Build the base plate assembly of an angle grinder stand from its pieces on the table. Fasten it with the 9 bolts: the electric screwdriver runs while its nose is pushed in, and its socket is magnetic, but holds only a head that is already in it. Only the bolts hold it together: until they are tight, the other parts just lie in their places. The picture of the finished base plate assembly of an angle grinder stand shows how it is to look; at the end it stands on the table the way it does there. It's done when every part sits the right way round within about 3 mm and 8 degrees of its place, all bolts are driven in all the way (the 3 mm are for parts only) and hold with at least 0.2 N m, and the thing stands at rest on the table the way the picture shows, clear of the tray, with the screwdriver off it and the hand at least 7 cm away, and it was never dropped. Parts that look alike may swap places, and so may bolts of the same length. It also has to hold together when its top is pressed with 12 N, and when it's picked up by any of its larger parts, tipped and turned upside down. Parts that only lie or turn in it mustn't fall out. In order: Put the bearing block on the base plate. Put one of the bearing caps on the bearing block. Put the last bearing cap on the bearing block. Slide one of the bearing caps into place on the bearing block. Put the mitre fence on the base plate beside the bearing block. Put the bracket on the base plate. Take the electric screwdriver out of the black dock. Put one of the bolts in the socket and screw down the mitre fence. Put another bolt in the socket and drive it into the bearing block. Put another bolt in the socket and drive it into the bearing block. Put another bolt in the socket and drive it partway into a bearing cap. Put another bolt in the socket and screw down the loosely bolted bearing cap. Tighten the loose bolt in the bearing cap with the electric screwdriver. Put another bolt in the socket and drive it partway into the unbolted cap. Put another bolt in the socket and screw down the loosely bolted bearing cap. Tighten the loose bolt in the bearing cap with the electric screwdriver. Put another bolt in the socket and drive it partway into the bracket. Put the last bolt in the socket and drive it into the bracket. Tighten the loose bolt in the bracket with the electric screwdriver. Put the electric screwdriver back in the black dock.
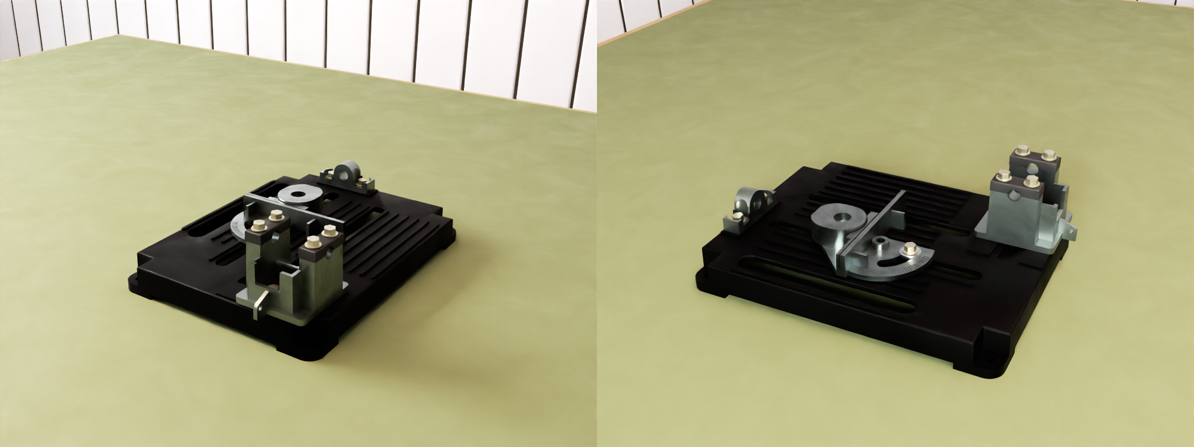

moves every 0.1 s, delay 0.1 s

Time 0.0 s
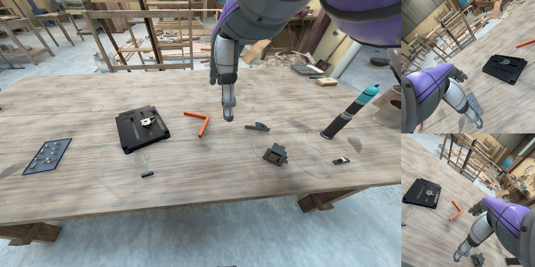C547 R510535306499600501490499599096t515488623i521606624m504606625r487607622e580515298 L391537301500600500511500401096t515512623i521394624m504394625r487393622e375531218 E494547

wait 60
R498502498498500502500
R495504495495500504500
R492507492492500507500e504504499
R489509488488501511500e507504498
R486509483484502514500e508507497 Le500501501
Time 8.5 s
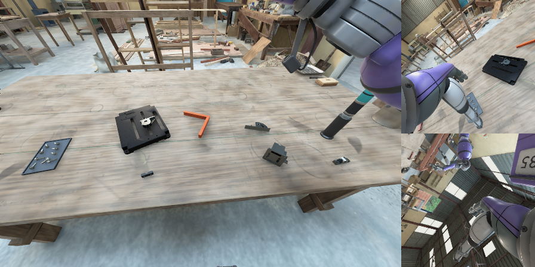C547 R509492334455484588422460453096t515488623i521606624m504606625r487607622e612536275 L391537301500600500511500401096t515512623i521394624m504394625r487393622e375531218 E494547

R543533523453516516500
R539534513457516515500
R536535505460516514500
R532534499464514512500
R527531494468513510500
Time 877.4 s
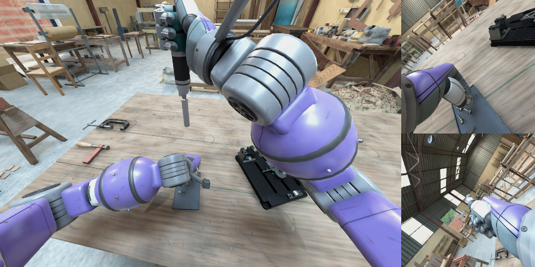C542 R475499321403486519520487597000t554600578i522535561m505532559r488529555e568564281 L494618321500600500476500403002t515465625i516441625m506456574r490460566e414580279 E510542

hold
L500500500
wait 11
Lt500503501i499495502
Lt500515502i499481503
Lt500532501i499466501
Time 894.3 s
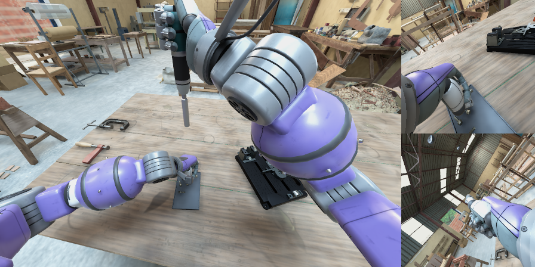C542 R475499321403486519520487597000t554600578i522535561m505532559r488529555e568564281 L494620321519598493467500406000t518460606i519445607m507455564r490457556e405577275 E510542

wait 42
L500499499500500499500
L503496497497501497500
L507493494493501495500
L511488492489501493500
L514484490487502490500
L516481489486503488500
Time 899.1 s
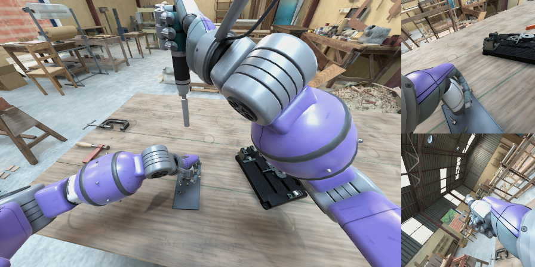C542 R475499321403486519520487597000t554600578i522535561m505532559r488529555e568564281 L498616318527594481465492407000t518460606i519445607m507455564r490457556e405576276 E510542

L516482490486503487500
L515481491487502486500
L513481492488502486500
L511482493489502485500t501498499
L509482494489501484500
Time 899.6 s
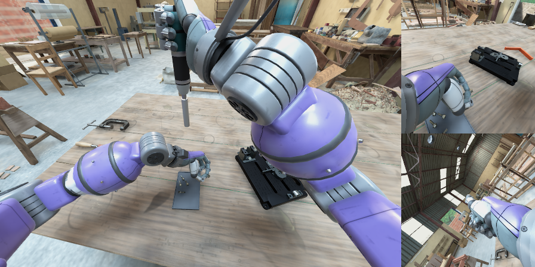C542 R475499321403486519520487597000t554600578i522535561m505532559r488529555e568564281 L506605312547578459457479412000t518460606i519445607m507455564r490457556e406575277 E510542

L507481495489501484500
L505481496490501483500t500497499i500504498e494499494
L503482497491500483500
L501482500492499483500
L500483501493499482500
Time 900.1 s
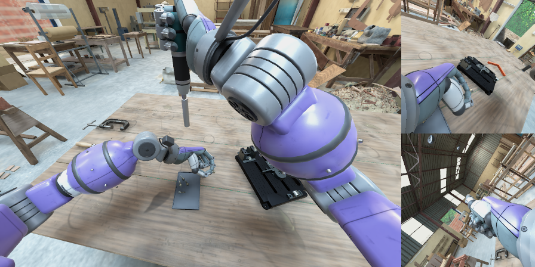C542 R475499321403486519520487597000t554600578i522535561m505532559r488529555e568564281 L510594309566552446449478417000t518460606i519446607m507455564r490457556e403575274 E510542

L498484502493498482500t500496498
L494486503494498482500
L491486504494497482500
L489488506495496482500
L487490507495496482500
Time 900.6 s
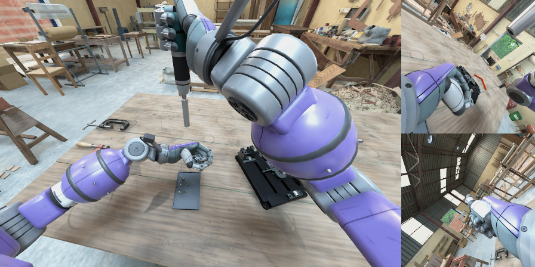C542 R475499321403486519520487597000t554600578i522535561m505532559r488529555e569564281 L508585311581521445447485417000t518460606i519445607m507455564r490457556e402580267 E510542

L484492507496495482500
L481493507496494482500
L479495508497494483500
L479497508498494484500
L482498506498495487500
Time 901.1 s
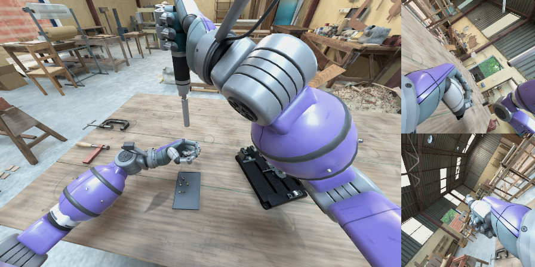C542 R475499321403486519520487597000t554600578i522535561m505532559r488529555e569564281 L498580316588490453453496412000t518460606i519446607m507455564r490457556e405589254 E510542

L487499503498496491500
L494499501499498495500
hold
L500500500
hold
hold
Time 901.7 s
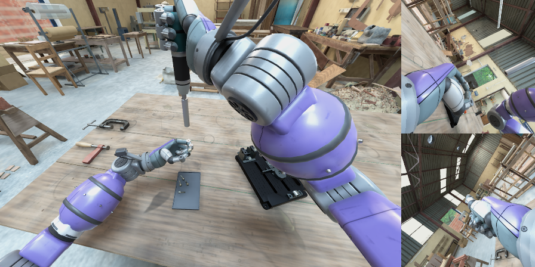C542 R475499321403486519520487597000t554600578i522535561m505532559r488529555e568564281 L493579317588479458457500410000t518460606i519446607m507455564r490457556e409593249 E510542

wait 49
L500497500500502500500t499496497
L501493501500506499500
L500488501501510498500
L500484501501513497500
L500483501501515497500
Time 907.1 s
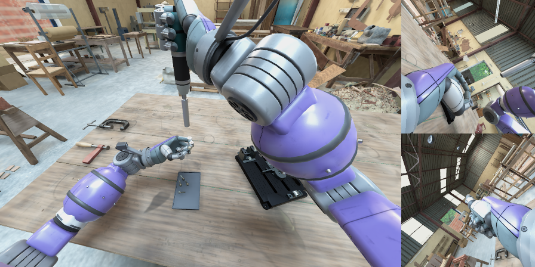C542 R475499321403486519520487597000t554600578i522535561m505532559r488529555e568564281 L493575317583478449448501415000t517460606i519445607m507455564r490457556e409592253 E510542

L500481501501517497500
L500480501501517497500
L500480501501516498500
L501481501501515498500
L501483501501514497500t501496498
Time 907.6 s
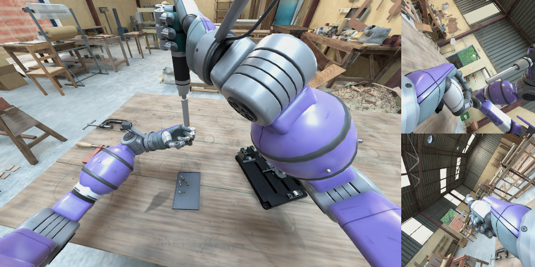C542 R475499321403486519520487597000t554600578i522535561m505532559r488529555e568564281 L493565317563475426425506434000t517460606i519445607m507455564r490457556e414589267 E510542

L501486501500511498500e508492519
L501489501500507499500
L500490500500504499500
L500491500
L500493500
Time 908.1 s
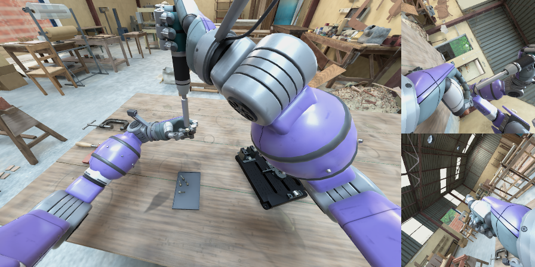C542 R475499321403486519520487597000t554600578i522535561m505532559r488529555e568564281 L492558317550473418416508446000t518460606i519445607m507455564r490457556e418585276 E510542

L500496500
hold
hold
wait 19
Li501503498
hold
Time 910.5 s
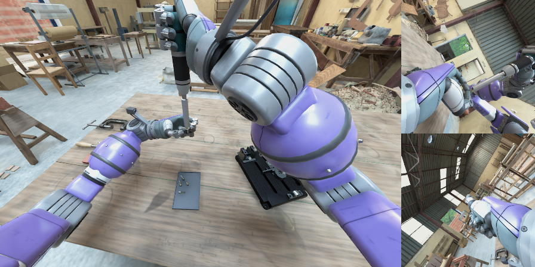C542 R475499321403486519520487597000t554600578i522535561m505532559r488529555e568564281 L492556317550473418416508446000t518460606i519445607m507455564r490457556e418585277 E510542

hold
hold
hold
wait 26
L500499500500498500500
L500498500499495500500
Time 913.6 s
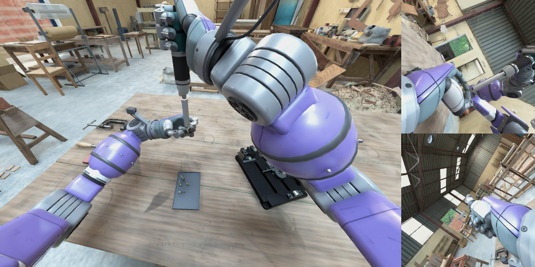C542 R475499321403486519520487597000t554600578i522535561m505532559r488529555e568564281 L492556317550473418416508446000t518460606i519445607m507455564r490457556e418585277 E510542

L500497500498493501500
L500498500498495501500
L500499500499497500500t501496498
L499500500500498499500
L499500500500498500500
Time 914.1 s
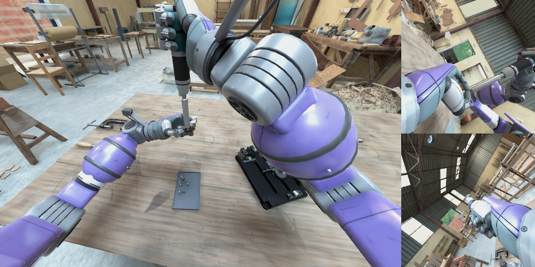C542 R475499321403486519520487597000t554600578i522535561m505532559r488529555e569564281 L493555317557472423421507439000t518460606i519445607m507455564r490457556e415586273 E510542

L499499500500498500500
L500499500500498500500
L500499500500498500500
L500499500500498500500
L500500500500498500500
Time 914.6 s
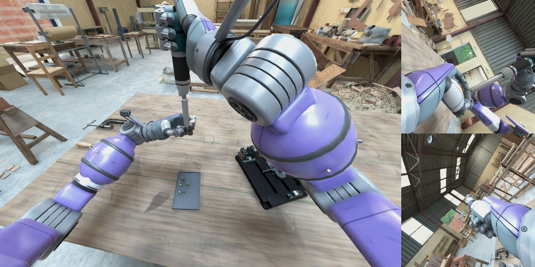C542 R475499321403486519520487597000t554600578i522535561m505532559r488529555e568564281 L493555317560472425423507436000t518460606i519445607m507455564r490457556e414586272 E510542

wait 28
Lt500497498
Lt500498499i500502499
Lt500501500i500499500
hold
Lt500502500i500498500
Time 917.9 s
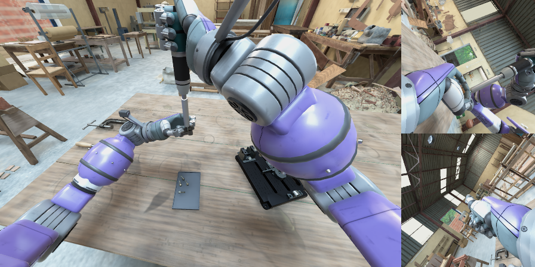C542 R475499321403486519520487597000t554600578i522535561m505532559r488529555e568564281 L493555317561472426424507435000t518461606i519445607m507455564r490457556e414586271 E510542

Lt500503500i500497500
Lt500505500i499495500m500501502r500501502
Lt499505500m500501505r500501505
Li499497501m500501507r500502506
Lm500501507r500502506
Lm499500505r500501504
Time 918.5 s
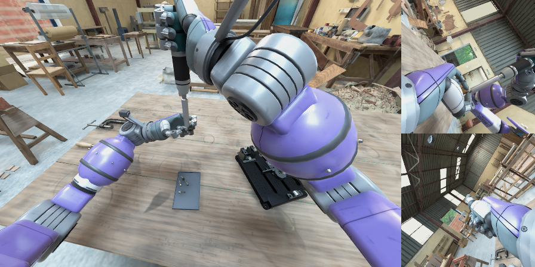C542 R475499321403486519520487597000t554600578i522535561m505532559r488529555e568564281 L493555317561472426424507435004t518467606i518439607m507456568r490459561e414586271 E510542

Lr500500503
Lm500500502
Lm500500501r500500501
hold
hold
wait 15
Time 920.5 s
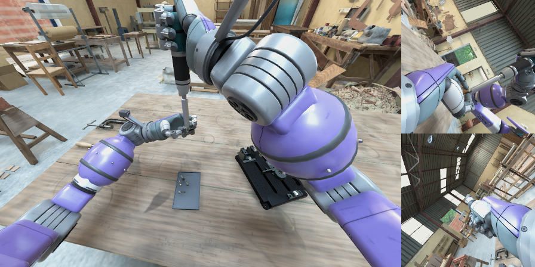C542 R475499321403486519520487597000t554600578i522535561m505532559r488529555e568564281 L493555317561472426424507435004t518467606i518438608m506457574r490460566e414586271 E510542

hold
hold
hold
hold
hold
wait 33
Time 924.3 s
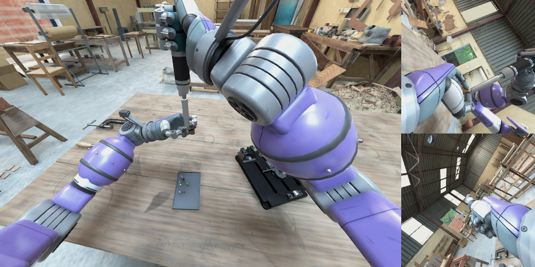C542 R475499321403486519520487597000t554600578i522535561m505532559r488529555e568564281 L493555317561472426424507435004t518467606i518438608m506457574r490460566e414586271 E510542

hold
hold
hold
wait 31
R503499496
R508499491
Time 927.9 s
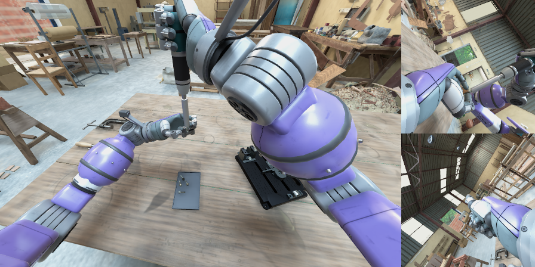C542 R475499321403486519520487597000t554600578i522535561m505532559r488529555e568564281 L493555317561472426424507435004t518467606i518438608m506457574r490460566e414586271 E510542

R509493490500502499500
R505484495500506499500e498485508
R504477507500510500500e498472513 L499500500501499501500
R507475522500514500500e497469514 L498500500503497504500
R516482532500516499500 L498499501505495506500
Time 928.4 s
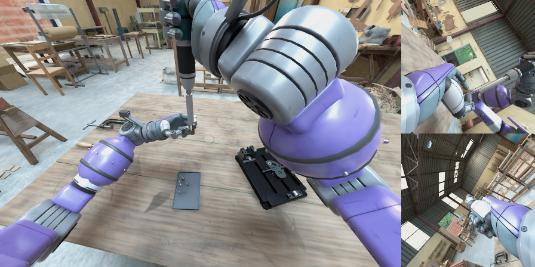C542 R479494315405486526528487595000t554600578i522535561m505532559r488529555e569559280 L493556314561473426424507435004t518467606i518438608m506457574r490460566e414587268 E510542

R524492535500515499500e504492502 L499499501505495508500
R530503536500513500500 L499499501505495508500
R535511534500512500500 L499498500506495508500
R536518531500511500500 L499498500506495508500
R536521528500510500500 L499498500506495508500
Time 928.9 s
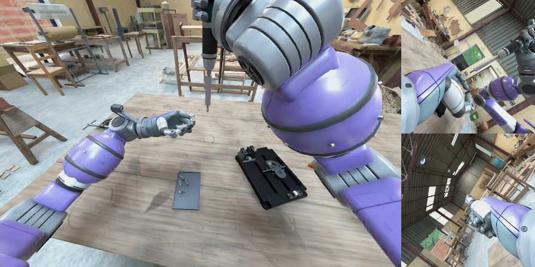C542 R493491338414486550551487585000t554600578i522535561m505532559r488529555e572556284 L492555318571488430430504429004t518467606i518438608m506457574r490460566e407582271 E510542

R536525525500509500500 L498499500505494508500
R537527522500508500500 L498498501505494508500
R536529518500507500500e518520480 L499498500506495508500
R537534517500507500500 L499498500506495508500e486485500
R536534514500507500500 L499499500505495508500
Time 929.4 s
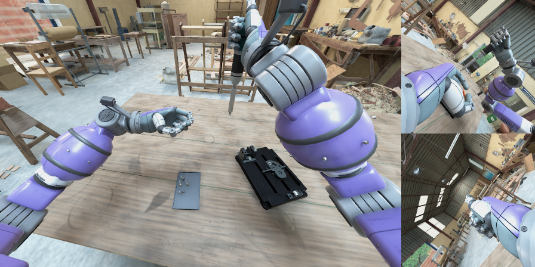C542 R513505351423485562564487576000t554600578i522535561m505532559r488529555e581566274 L492555318578507437437502422004t518467606i518438608m506457574r490460566e401576270 E510542

R536532512500507500500e514517477 L499499500505495508500
R535534512499507499500 L499499500506495508500
R534535511499506500500 L499499500506495508500
R532536509500505500500e506518476 L499499500506495508500
R532537507500506500500 L499499500506494507500
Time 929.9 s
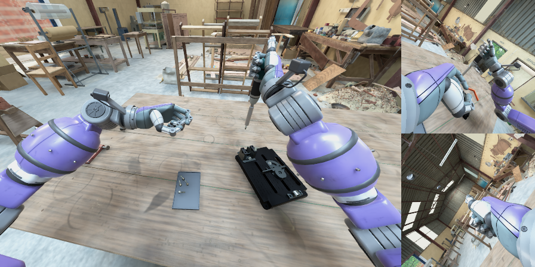C542 R532523358431486571573487567000t554600578i522535561m505532559r488529555e587577261 L491555319581525446444501417004t518467606i518438608m506457574r490460566e394569269 E510542

R527533504500505500500e502515478 L499498500505494507500
R520527502500503500500 L499499500505495508500
R514523501 L499499500506495508500
R507518501499502500500 L500499500506495508500
R504515501 L500498500505495508500
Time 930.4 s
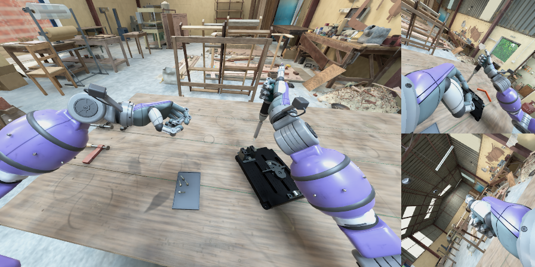C542 R546540360436485575577486562000t554600578i522535561m505532559r488529555e588585250 L491555320581542458453503412004t518467606i518438608m506457574r490460566e389561269 E510542

R501514500 L499499500505495508500
R500511499 L500499499505495507500
L500499499505496507500
R500500500 L500499500503497505500
hold
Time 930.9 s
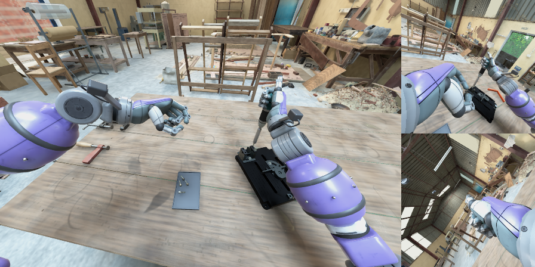C542 R547547360437485577578487561000t554600578i522535561m505532559r488529555e585589247 L491555320577556470460506408004t518467606i518438608m506457574r490460566e387555269 E510542

hold
hold
hold
hold
hold
hold
hold
hold
hold
hold
hold
hold
R500500500
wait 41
R500500501
R500500502
R500502502e502498501
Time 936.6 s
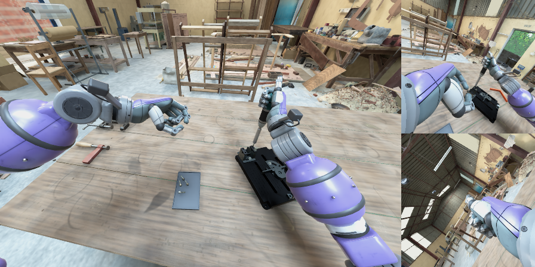C542 R547547361437485577578487561000t554600578i522535561m505532559r488529555e585589248 L491555320576558471461506408004t518467606i518438608m506457574r490460566e386554269 E510542

R499503500
R500503499
R500503499
R500503500
R500503500
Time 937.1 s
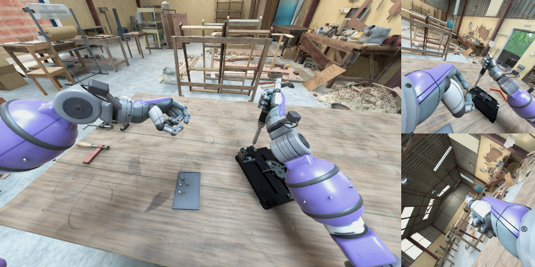C542 R547549361437485577578487561000t554600578i522535561m505532559r488529555e585589247 L491555320576558471461506408004t518467606i518438608m506457574r490460566e386554269 E510542

R500503500
R500504500
R500504500
R500504500
R500503500
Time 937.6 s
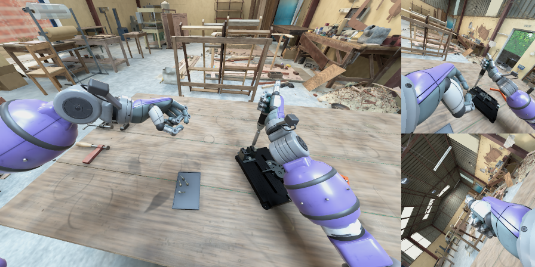C542 R547551361437485577578487561000t554600578i522535561m505532559r488529555e583590246 L491555320576558471461506408004t518467606i518438608m506457574r490460566e386554269 E510542

R500502500
R500501500
R500501500
hold
hold
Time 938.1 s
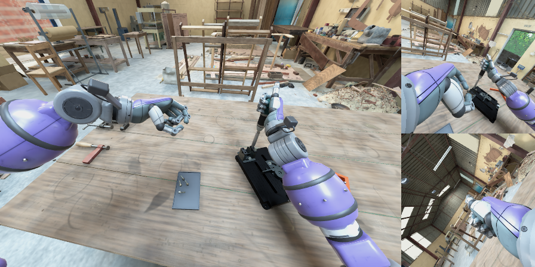C542 R547552361437485577578487561000t554600578i522535561m505532559r488529555e583591246 L491555320576558471461506408004t518467606i518438608m506457574r490460566e386554269 E510542

R500500500
hold
R500501499
hold
hold
R500501500
hold
hold
R500500500
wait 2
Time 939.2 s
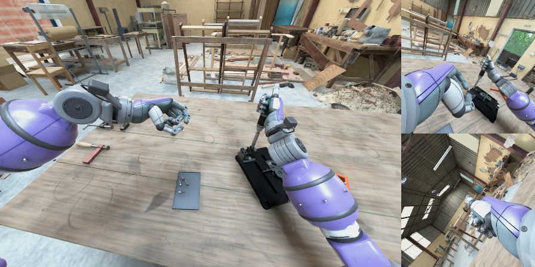C542 R547552361437486577578487561000t554600578i522535561m505532559r488529555e583591246 L491555320576558471461506408004t518467606i518438608m506457574r490460566e387554269 E510542

hold
hold
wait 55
R500502500
R500504500
R500505500
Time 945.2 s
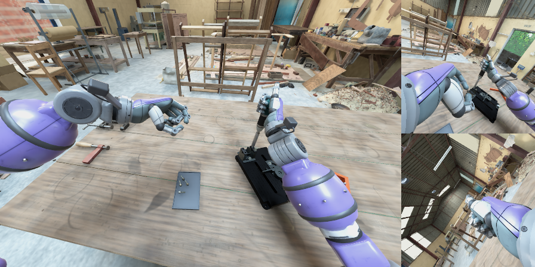C542 R547552361437486577578487561000t554600578i522535561m505532559r488529555e583591246 L491555320576558471461506408004t518467606i518438608m506457574r490460566e387554269 E510542

hold
R500504501
R501504501
R501505500
hold
